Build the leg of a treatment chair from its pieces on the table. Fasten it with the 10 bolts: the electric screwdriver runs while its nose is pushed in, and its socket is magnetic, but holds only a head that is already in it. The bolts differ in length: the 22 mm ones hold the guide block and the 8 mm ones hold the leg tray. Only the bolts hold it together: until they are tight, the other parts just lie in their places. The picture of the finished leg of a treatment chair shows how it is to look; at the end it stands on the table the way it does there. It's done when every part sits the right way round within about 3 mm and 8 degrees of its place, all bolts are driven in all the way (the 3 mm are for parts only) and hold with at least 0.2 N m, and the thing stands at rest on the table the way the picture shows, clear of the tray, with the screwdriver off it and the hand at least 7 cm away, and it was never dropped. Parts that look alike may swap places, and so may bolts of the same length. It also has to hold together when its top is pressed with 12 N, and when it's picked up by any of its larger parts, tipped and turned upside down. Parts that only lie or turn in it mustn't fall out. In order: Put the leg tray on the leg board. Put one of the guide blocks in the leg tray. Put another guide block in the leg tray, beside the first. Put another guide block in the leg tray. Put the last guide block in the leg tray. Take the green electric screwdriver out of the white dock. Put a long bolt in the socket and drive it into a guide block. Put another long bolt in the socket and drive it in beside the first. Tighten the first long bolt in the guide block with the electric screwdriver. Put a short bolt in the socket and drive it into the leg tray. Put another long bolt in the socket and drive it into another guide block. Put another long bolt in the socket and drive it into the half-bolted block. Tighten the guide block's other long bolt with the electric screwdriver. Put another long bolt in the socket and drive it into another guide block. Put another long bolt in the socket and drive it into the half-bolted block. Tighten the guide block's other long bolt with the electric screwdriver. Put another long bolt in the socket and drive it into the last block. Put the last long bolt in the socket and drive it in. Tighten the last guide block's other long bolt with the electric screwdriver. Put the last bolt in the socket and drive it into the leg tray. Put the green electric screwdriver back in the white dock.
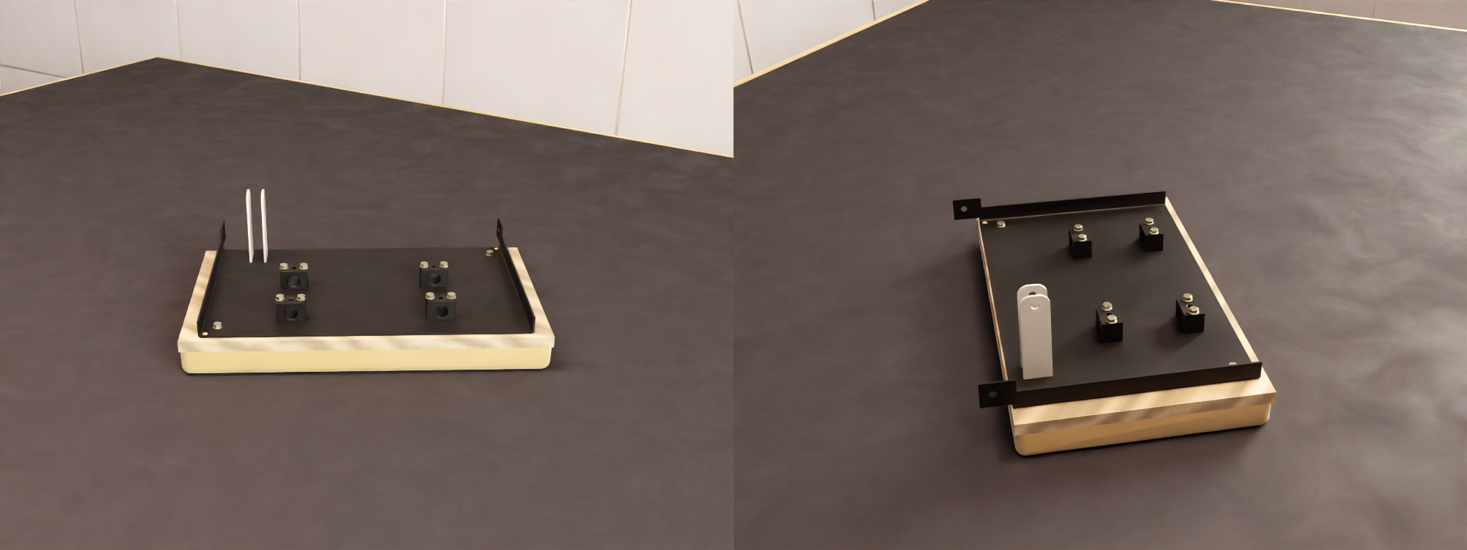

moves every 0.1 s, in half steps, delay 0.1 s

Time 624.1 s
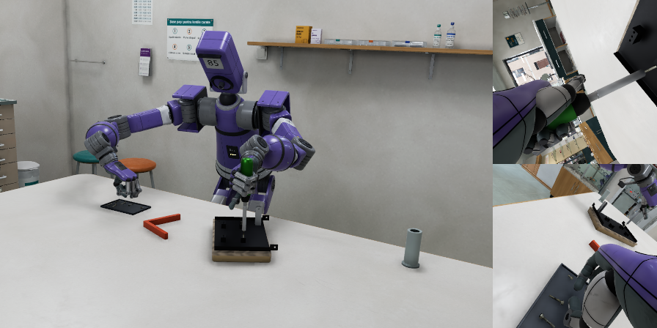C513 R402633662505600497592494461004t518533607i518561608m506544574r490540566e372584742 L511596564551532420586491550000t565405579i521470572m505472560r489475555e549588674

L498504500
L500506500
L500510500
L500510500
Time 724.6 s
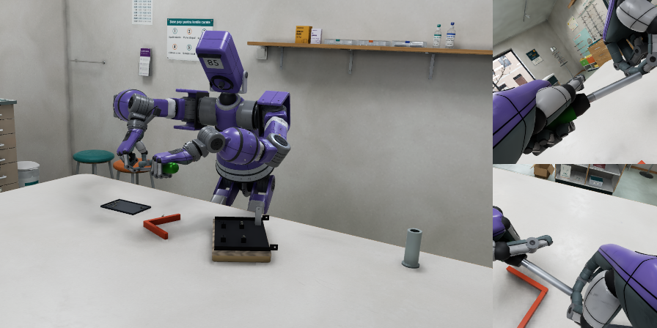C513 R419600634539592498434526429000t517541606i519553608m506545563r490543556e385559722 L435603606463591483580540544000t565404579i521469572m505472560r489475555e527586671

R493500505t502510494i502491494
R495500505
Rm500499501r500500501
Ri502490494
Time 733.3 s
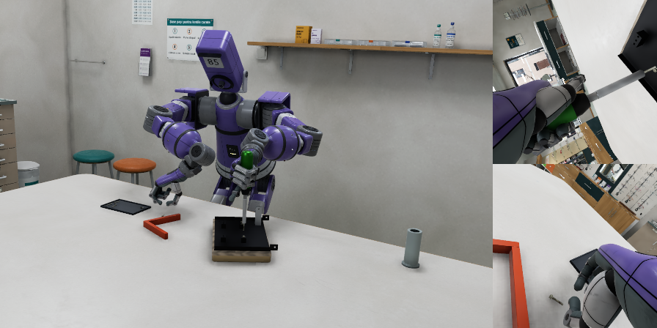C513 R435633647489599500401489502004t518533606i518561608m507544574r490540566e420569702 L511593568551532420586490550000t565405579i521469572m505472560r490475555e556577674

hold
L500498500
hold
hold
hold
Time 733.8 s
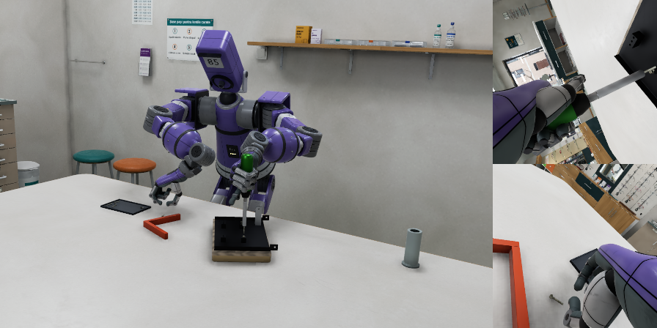C513 R435634647489599500401489502004t518533606i518561608m507544574r490540566e420569702 L511594568550532420586490550000t565405579i521469572m505472560r490475555e556577674

hold
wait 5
L500500502500500502500
hold
hold
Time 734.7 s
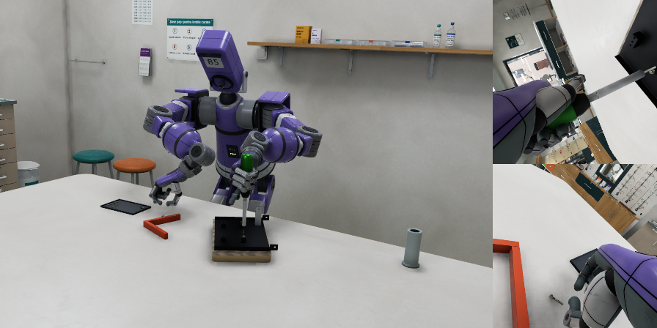C513 R435633647489599500401489502004t518533606i518561608m507544574r490540566e420569702 L511594568550532420586491550000t565405579i521469572m505472560r490475555e556577674

L500498500
hold
hold
hold
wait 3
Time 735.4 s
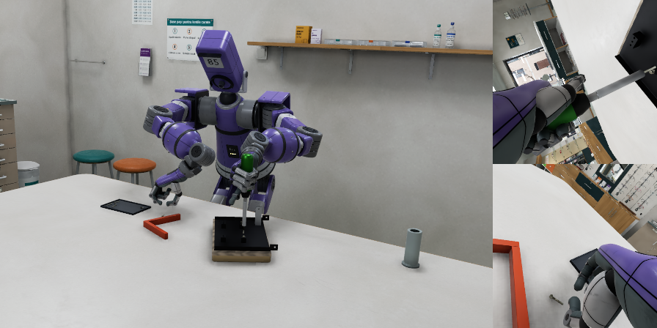C513 R435634647489599500401489502004t518533606i518561608m507544574r490540566e420569702 L511594568550532420586491550000t565405579i521469572m505472560r490475555e556577674

hold
hold
hold
hold
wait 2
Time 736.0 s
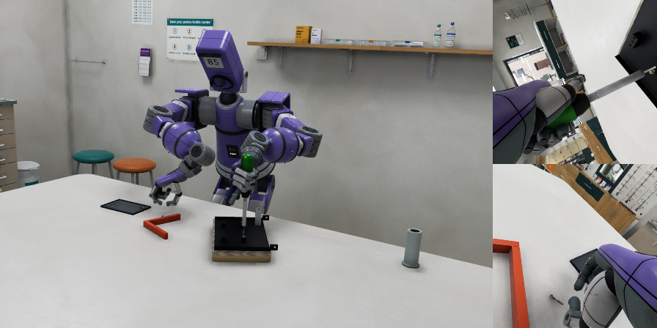C513 R435634647489599500401489502004t518533606i518561608m507544574r490540566e420569702 L511594568550532420586491550000t565405579i521469572m505472560r490475555e556577674

hold
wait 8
L500502500
L500506500
L498508502
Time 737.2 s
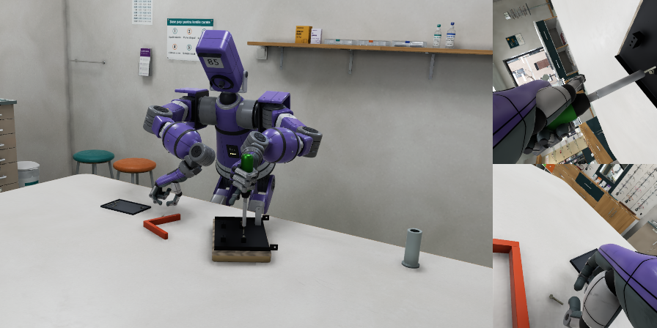C513 R435633647489599500401489502004t518533606i518561608m507544574r490540566e420569702 L511594568550532420586491550000t565405579i521469572m505472560r490475555e556578674

L498508502
L500506502
L500506500
L500508500
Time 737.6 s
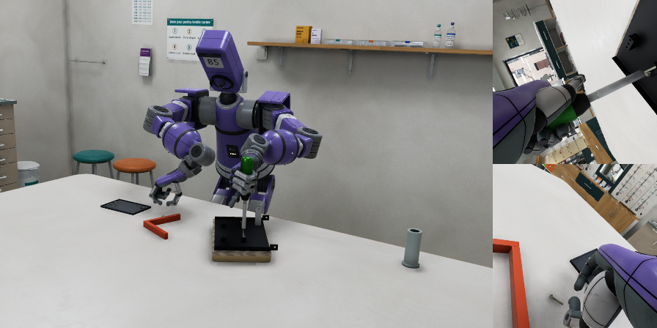C513 R435633647489599500401489502004t518533606i518561608m507544574r490540566e420569702 L511596568550532420586491550000t565405579i521469572m505472560r489475555e556578674

L498510500
L500498500
hold
hold
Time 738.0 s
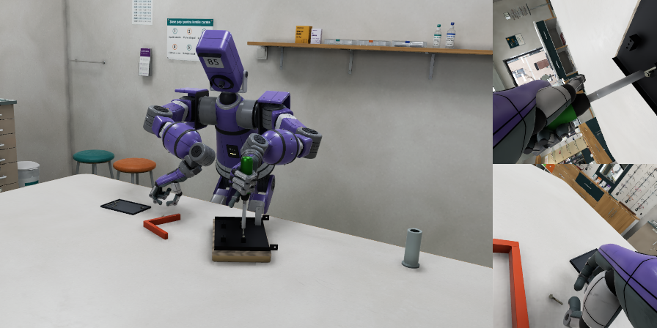C513 R435634647489599500401489502004t518533606i518561608m507544574r490540566e420569702 L511596568550533420586491550000t565405579i521469572m505472560r490475555e556578674

hold
hold
hold
hold
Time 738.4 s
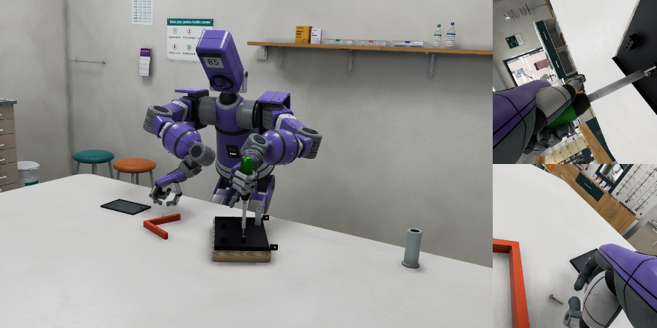C513 R435634647489599500401489502004t518533606i518561608m507544574r490540566e420569702 L511596568550532420586491550000t565405579i521469572m505472560r490475555e556578674

hold
hold
hold
hold
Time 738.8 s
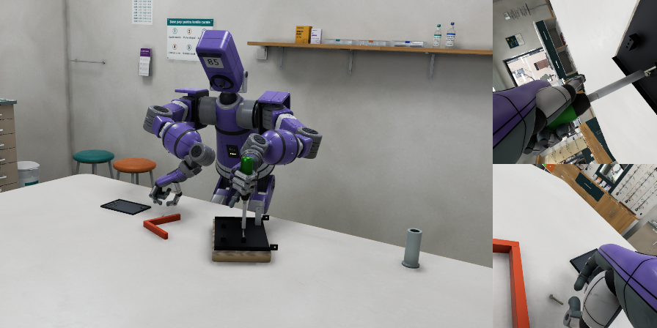C513 R435633647489599500401489502004t518533606i518561608m507544574r490540566e420569702 L511596568550532420586491550000t565405579i521469572m505472560r490475555e556578674

hold
hold
hold
hold
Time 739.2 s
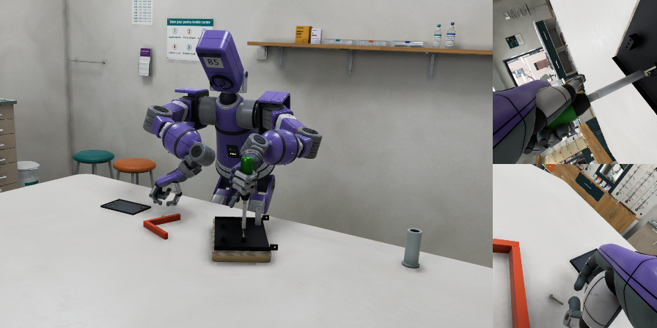C513 R435633647489599500401489502004t518533606i518561608m507544574r490540566e420569702 L511596568550532420586491550000t565405579i521469572m505472560r490475555e556578674

hold
hold
hold
hold
